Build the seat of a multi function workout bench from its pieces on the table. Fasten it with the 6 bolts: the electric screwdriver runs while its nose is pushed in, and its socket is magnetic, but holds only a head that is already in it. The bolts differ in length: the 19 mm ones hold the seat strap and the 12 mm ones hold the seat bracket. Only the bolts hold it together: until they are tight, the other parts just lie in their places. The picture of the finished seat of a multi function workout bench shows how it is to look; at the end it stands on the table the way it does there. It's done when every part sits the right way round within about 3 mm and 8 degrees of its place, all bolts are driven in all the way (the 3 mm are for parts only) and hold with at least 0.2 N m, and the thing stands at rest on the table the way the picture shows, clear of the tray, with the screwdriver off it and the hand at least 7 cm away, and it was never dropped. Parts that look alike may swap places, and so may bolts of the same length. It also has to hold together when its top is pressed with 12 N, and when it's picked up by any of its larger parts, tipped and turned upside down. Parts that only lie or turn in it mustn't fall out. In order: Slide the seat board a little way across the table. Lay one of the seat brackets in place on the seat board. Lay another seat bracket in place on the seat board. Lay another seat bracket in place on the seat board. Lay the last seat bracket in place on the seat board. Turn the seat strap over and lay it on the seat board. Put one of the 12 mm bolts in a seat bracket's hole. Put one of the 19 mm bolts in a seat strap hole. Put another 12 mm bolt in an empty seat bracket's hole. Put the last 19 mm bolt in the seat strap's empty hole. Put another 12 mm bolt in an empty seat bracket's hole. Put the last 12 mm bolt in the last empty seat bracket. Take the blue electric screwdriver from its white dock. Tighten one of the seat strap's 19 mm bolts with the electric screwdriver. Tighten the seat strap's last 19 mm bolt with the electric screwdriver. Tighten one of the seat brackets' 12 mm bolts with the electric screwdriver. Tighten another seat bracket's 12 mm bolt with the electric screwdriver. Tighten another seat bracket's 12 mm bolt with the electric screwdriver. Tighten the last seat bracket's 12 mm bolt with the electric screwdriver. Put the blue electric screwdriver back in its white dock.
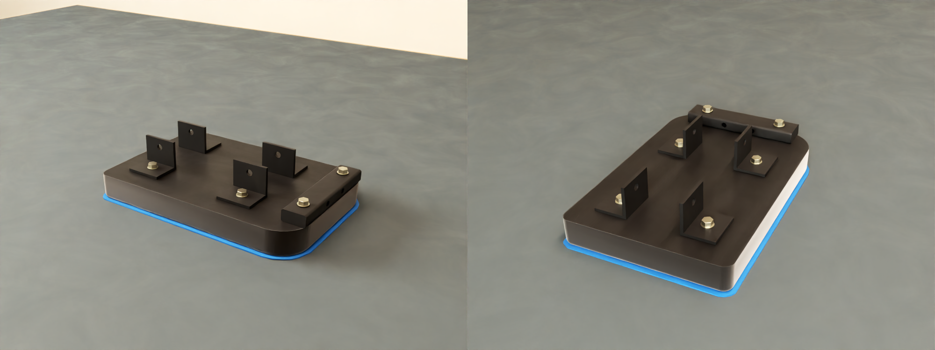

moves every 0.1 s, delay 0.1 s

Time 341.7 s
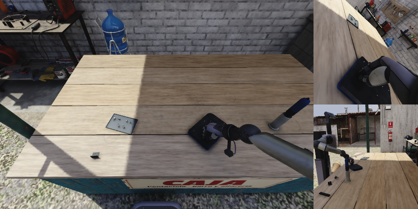C550 R559650322489599503438491578000t512534604i520544606m505544605r491536547e607578243 E500550

R499500498505502498500
R499500498507503498500
R499500498506504501500i499494498
R500500499503502503500
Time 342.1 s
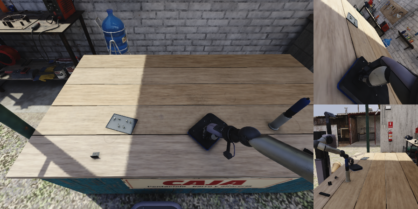C550 R559650322491599509440488579000t512534604i520544605m505544605r491536547e608578241 E500550

R500500500500498504500
R500500500500497504500
R500500500500501503500
R500501500500502503500
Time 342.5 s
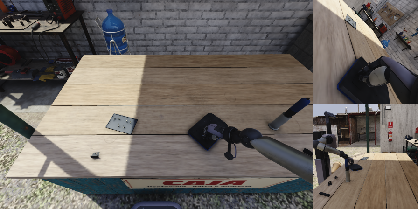C550 R559650322487599510440484578000t512534604i520544606m505544605r491536547e608578240 E500550

R500501500500498503500
R500501501500497504500
R500500500500502504500
R500501500500505504500
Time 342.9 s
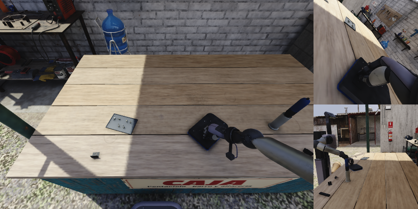C550 R560650322483598510440481578000t512534604i520544606m505544605r491536547e608578240 E500550

R500501500500502503500
R499501500500498503500
hold
R499500501i498493497
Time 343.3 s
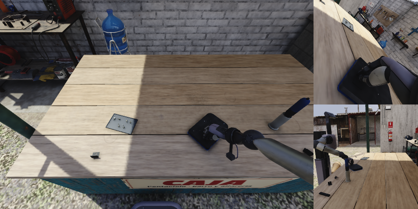C550 R560650322479597510442479579000t512534604i520544606m505544605r491536547e608578240 E500550

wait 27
Rt502510496
hold
hold
hold
hold
hold
hold
hold
hold
Rt501509497
hold
hold
R499500500
hold
hold
hold
Ri497493497
hold
hold
Ri499493497
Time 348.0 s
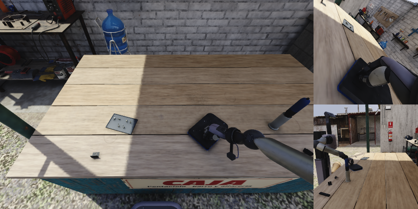C550 R559650322479597510442479579000t513534604i520543605m505544605r491536547e608578240 E500550

hold
hold
hold
hold
hold
hold
hold
hold
hold
hold
hold
hold
hold
hold
hold
hold
hold
hold
hold
hold
hold
hold
hold
hold
hold
hold
hold
hold
hold
hold
hold
hold
hold
Rt501509497
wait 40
Rm499495497
hold
hold
hold
hold
hold
hold
Rt500509497
hold
hold
Ri498492497
Rt501509497
hold
hold
hold
hold
hold
hold
hold
hold
hold
Rm500495498
hold
hold
hold
hold
hold
hold
hold
hold
hold
hold
hold
hold
hold
hold
hold
hold
hold
hold
hold
hold
hold
hold
hold
Rt500504499i499496499m500498499
R499499500t500499500i500501500m500501500
R498499500498499496500t500498500i500502500m500502500
R497499501496499490500t500497500i500504500m500503500
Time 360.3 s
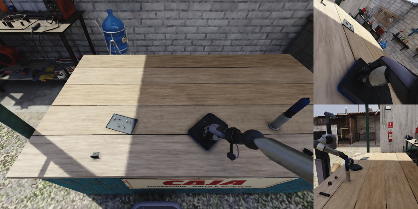C550 R560650322479597510442479579000t512532604i521544606m505545605r491536547e608578240 E500550

R496499502493498485500t500496500m500503500
R496499503492498482500t500496500i500506500m500505500r500499502
R497499504494499485500r500498505
R498499503497499490500r500498506
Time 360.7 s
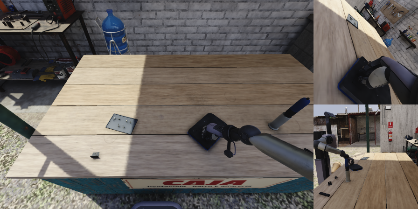C550 R559650322492600503438492578007t512529604i520548606m505549605r491536547e607578243 E500550

R500500502
R500501500r500500503
R500502500r500500502
R499502499r500500502
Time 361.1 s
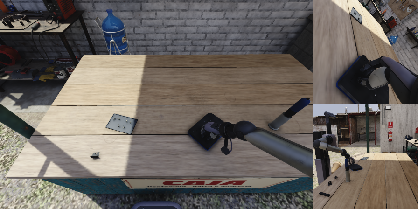C550 R559651323500600500437500578012t512527604i520552606m505551605r491534554e607577245 E500550

hold
R500500500
R501499501
R501495501t501498501i499501500m500501500
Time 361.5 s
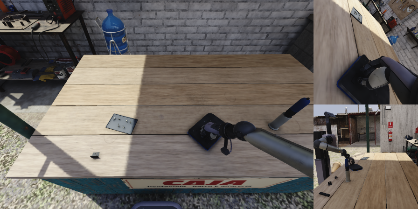C550 R559651323500600500437500578011t512528604i520552606m505551605r491534555e607577245 E500550

R499490500t501494501i499504500m500504500
R498483499t500496500
R498481499
R498481501
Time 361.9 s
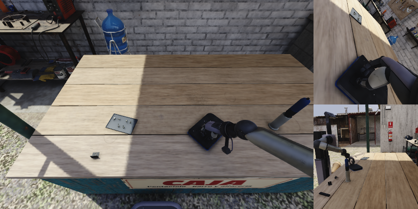C550 R560648323500600500437500578019t513523605i519555606m505555605r491534555e607577244 E500550

R499486501
R499491501
R499496500
hold
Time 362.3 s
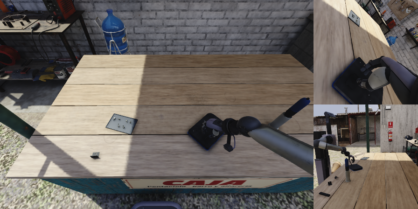C550 R560643323500600500437500578020t512523604i519556606m505555605r491534555e607577243 E500550

hold
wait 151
R498499500
R490497496501503497500
R478493492503506494500
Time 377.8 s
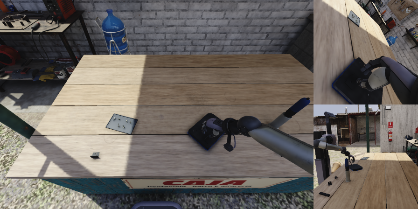C550 R559643323500600500437500578020t512523604i519556606m505555605r491534555e607577243 E500550

R462491487506509490500
R448491483509512487500
R440492482511514485500
R436493483511516484500
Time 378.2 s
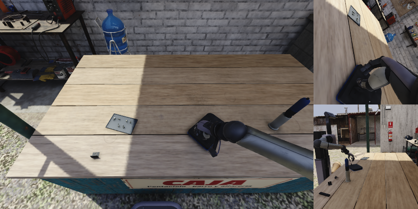C550 R545641318515599507447502585020t512523604i519556606m505555605r491534555e606576250 E500550

R438494484511516484500e464501582
R441495485510515485500
R445497484509514485500e436509585
R447498484507514485500
